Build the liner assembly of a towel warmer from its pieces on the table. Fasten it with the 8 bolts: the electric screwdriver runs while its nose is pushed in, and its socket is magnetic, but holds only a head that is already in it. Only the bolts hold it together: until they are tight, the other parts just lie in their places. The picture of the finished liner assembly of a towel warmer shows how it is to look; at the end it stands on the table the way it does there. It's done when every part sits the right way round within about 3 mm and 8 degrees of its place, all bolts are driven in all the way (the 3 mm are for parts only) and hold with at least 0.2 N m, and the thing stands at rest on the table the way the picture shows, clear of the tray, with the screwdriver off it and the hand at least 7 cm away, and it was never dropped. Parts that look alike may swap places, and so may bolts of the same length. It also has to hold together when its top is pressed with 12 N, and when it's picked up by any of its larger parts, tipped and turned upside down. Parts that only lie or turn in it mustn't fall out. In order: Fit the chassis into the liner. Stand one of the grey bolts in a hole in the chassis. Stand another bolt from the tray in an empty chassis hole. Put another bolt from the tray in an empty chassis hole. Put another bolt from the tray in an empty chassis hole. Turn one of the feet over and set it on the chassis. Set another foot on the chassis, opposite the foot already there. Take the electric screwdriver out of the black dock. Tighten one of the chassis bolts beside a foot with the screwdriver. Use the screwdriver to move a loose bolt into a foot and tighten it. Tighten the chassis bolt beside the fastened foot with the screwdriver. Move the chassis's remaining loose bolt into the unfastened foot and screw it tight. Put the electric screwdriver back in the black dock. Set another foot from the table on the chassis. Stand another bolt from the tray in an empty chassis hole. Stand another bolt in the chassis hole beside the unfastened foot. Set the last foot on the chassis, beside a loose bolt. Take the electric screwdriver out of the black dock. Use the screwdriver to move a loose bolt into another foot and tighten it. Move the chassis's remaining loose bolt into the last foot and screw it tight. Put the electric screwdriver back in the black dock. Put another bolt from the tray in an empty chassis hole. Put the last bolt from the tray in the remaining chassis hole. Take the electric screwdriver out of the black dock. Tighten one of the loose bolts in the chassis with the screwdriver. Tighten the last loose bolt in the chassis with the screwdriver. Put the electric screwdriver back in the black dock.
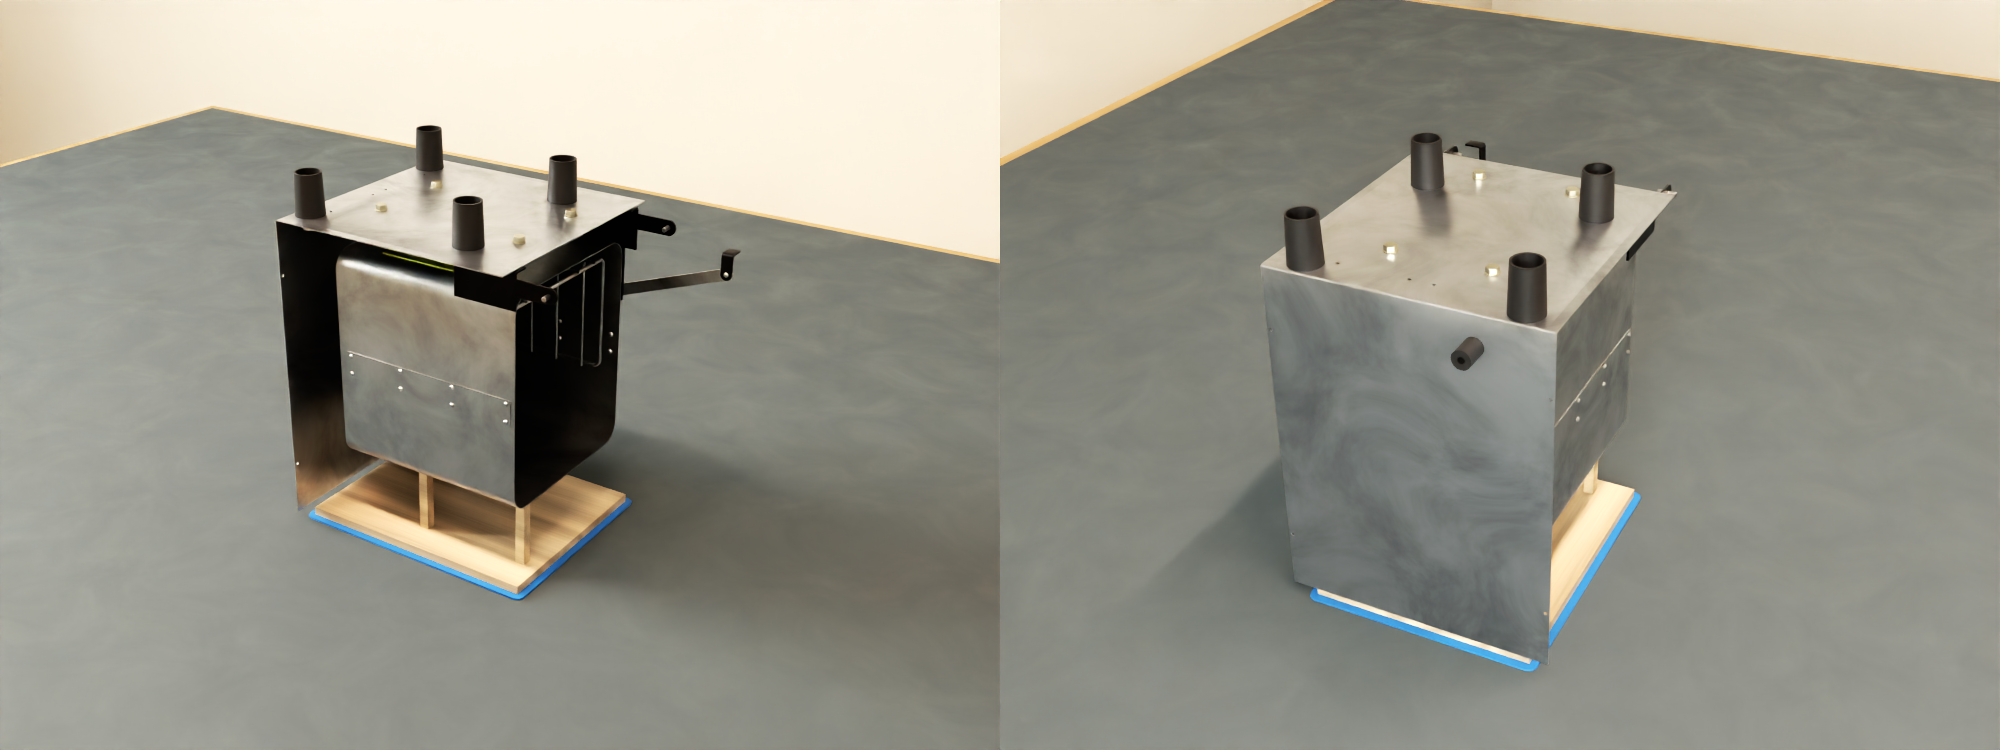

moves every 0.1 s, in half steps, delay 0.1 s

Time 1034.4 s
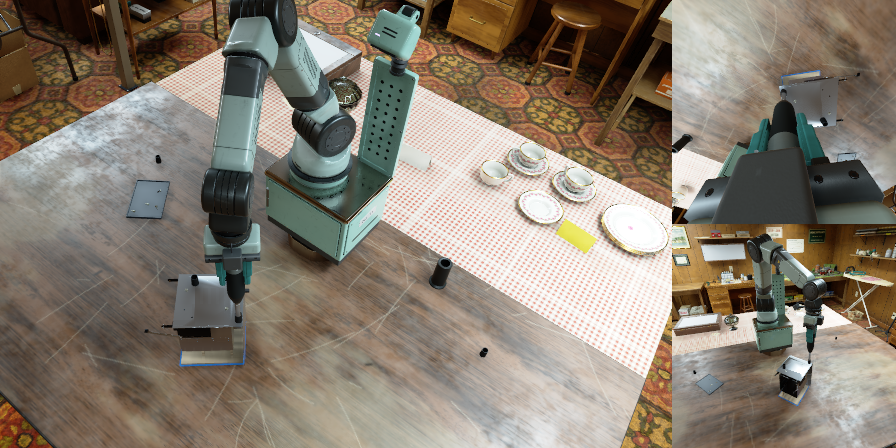C549 R475720402501600500401501488035e482627475

R500506500
hold
hold
hold
hold
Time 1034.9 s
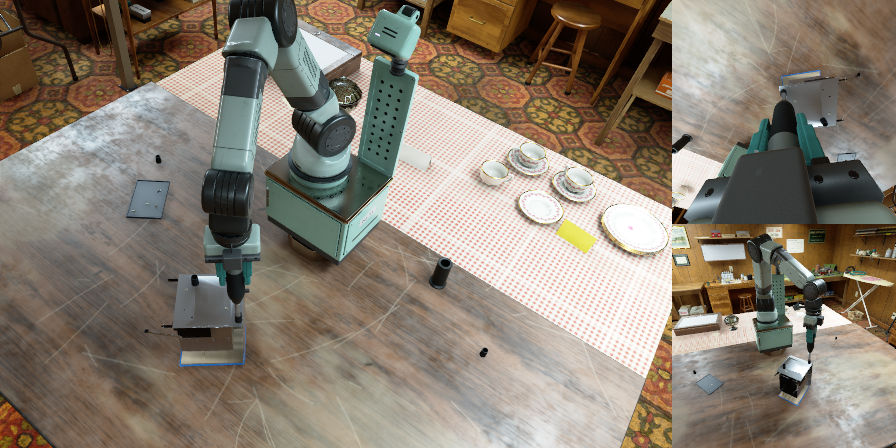C549 R475720402501600500401501488035e482627475

hold
R500506500
hold
hold
hold
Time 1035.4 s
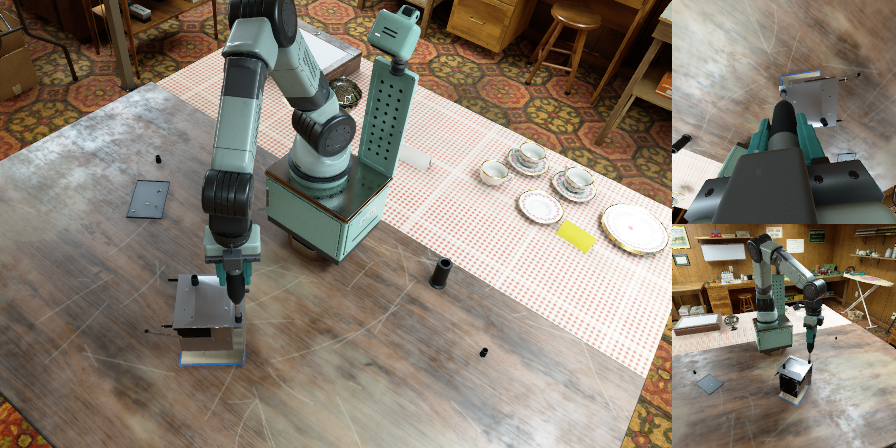C549 R475720402501600500401501488035e482627475

hold
hold
hold
R500506500
hold
